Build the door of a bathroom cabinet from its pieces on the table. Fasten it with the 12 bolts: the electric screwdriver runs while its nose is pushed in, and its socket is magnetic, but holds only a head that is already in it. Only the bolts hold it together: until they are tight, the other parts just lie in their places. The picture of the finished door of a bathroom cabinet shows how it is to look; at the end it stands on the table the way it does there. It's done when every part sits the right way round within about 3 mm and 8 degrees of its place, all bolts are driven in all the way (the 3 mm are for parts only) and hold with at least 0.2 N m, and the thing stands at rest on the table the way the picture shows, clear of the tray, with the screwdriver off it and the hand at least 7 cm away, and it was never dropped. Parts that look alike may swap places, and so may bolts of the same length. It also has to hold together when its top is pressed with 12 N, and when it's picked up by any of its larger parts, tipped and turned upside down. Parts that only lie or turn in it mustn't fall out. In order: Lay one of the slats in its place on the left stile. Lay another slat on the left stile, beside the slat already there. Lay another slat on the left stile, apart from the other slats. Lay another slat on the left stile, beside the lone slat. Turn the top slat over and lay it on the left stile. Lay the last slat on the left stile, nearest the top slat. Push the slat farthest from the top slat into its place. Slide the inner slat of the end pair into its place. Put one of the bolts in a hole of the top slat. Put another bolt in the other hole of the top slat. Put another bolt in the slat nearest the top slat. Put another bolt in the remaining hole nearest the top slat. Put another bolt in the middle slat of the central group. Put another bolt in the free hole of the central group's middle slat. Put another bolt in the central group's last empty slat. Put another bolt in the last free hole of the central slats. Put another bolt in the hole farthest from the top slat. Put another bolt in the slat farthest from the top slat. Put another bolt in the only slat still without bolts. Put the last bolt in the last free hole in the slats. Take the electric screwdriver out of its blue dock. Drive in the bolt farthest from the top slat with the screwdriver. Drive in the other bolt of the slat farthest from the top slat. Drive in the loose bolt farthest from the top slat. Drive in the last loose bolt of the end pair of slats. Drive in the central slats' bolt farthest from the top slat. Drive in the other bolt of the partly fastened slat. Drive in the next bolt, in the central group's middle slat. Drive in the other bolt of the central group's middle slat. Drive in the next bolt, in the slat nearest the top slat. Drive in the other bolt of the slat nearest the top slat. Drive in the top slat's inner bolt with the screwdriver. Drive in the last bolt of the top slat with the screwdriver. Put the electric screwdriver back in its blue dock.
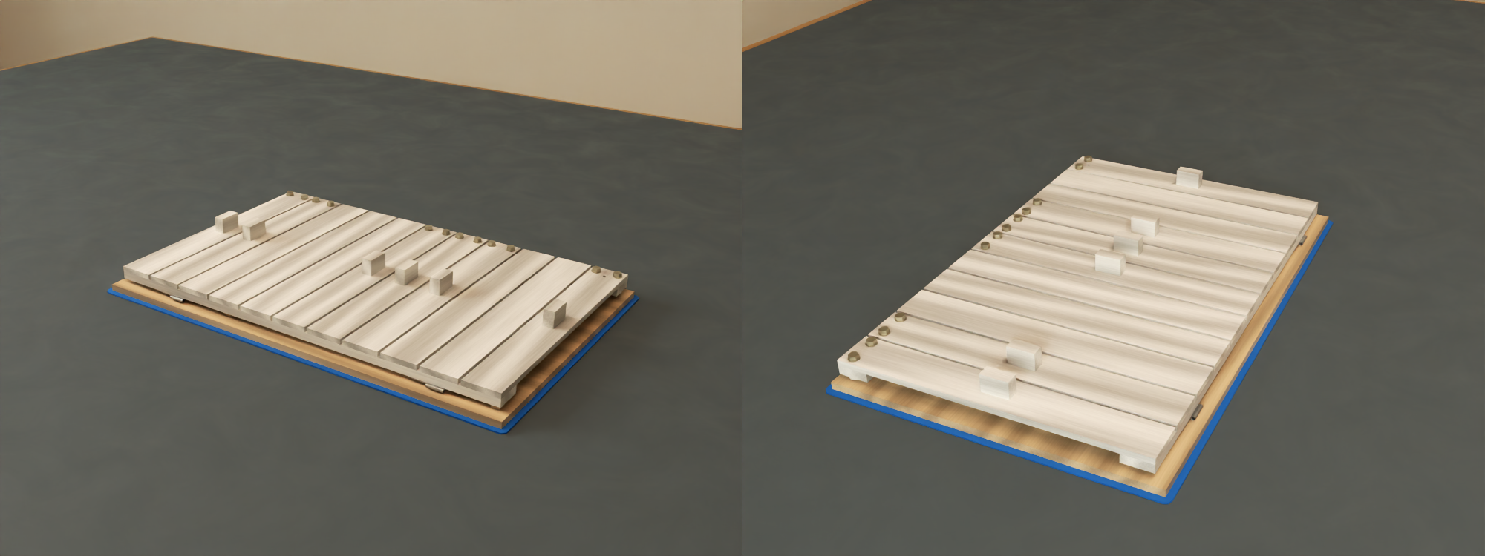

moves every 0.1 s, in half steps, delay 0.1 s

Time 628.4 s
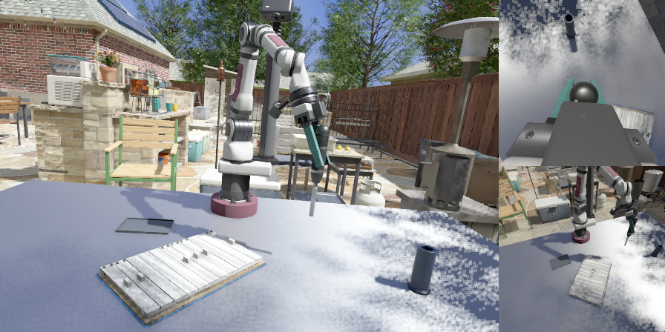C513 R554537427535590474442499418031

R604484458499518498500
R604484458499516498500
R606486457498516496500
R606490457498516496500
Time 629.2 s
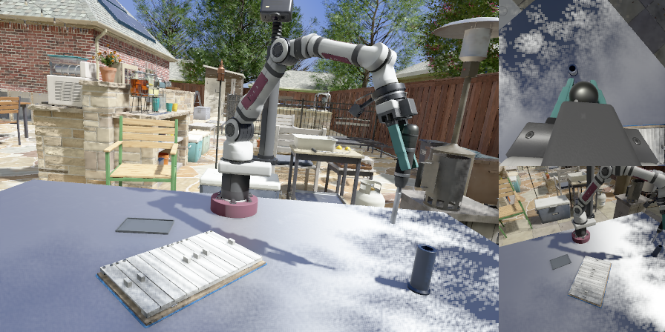C513 R596532410528590466424499435031

R566516472497510497500
R544528480497506499500
R524538489499504498500
R506544495
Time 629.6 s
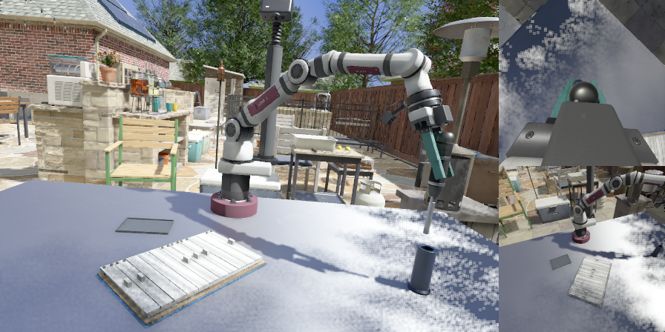C513 R611536405526589463419499441031

R499550498
R497556499
R499562498
R500568500
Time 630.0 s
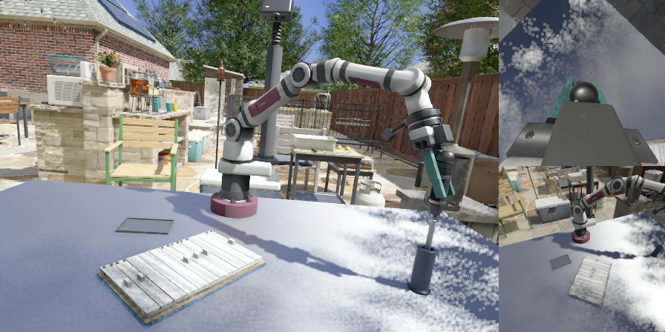C513 R611546404526589463419500441031

R500566500
R500560500
R498548501
R498534501
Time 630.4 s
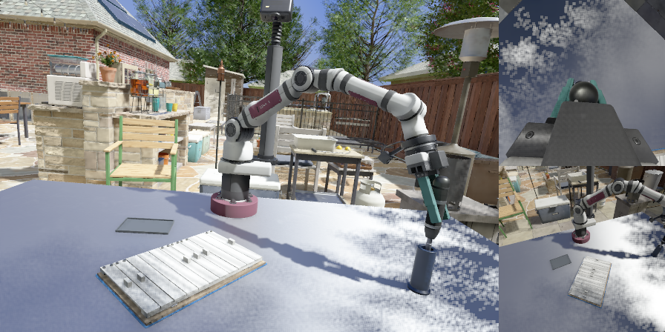C513 R612559404526589463419500441031

R498524501
R500518500
R500514500
R500508500
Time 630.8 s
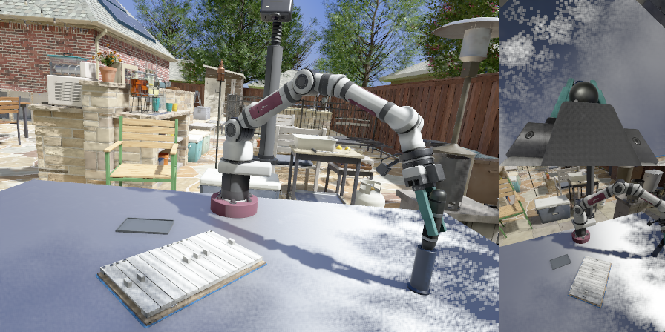C513 R611566404526589463419500441031

R500504500
hold
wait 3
R502504499500500500525
hold
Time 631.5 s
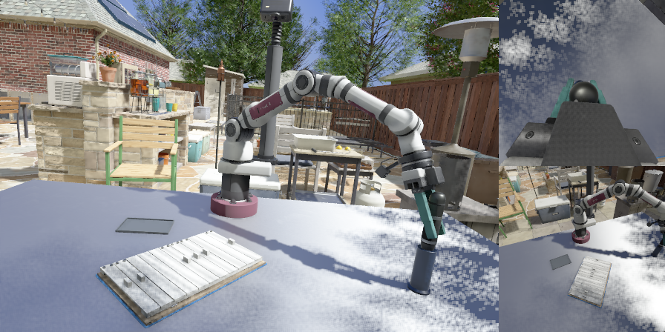C513 R611567404526589463419499441031

hold
R500500500
hold
hold
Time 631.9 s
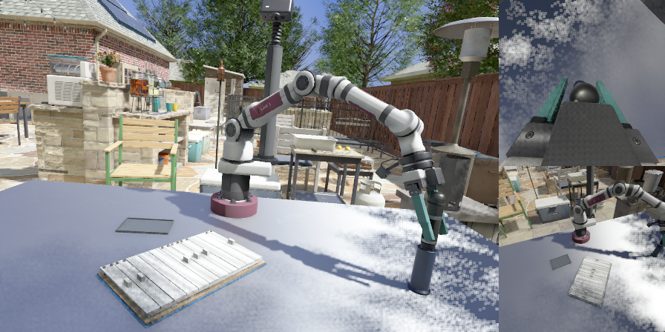C513 R611567404526589463419499441056

R497498503
R493494510
R485486520
R477478532
R471470542
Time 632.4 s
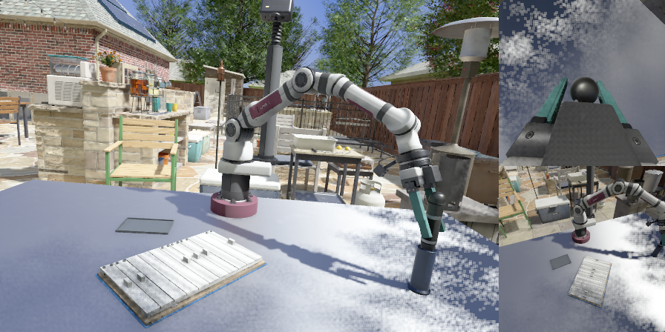C513 R610566406526589463419500441056

R465468549
R464466551
R465468549
R470472540
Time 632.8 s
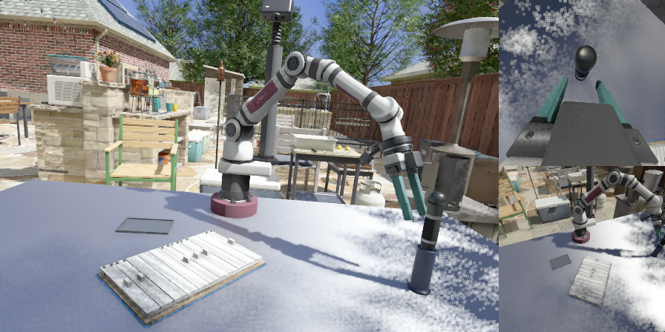C513 R603560415527589463419500441056

R478480530
R487488519
hold
hold
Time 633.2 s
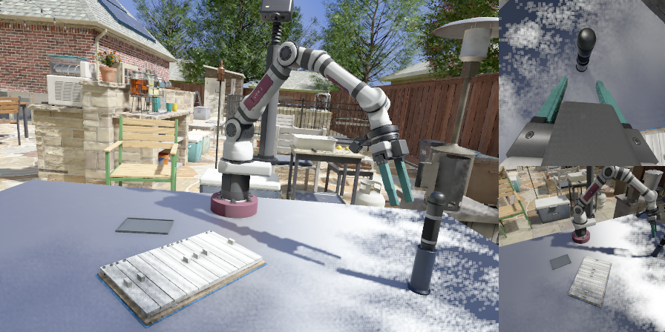C513 R599555422527589463419500441056

hold
hold
hold
hold
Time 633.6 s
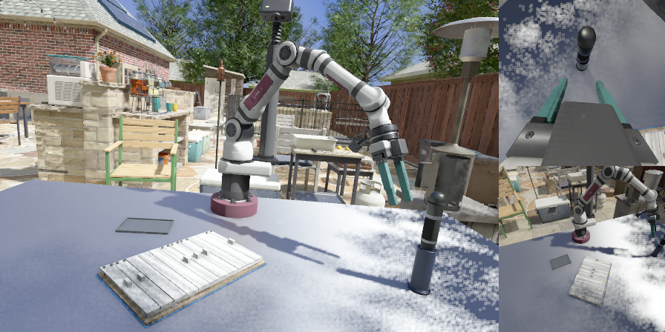C513 R598555422526589463419500441056

hold
hold
hold
hold
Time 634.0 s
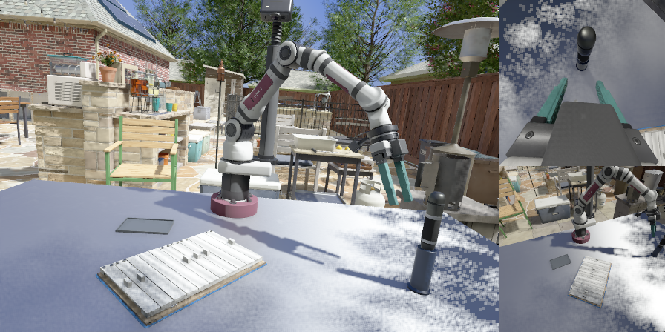C513 R598555422526589463419500441056

done
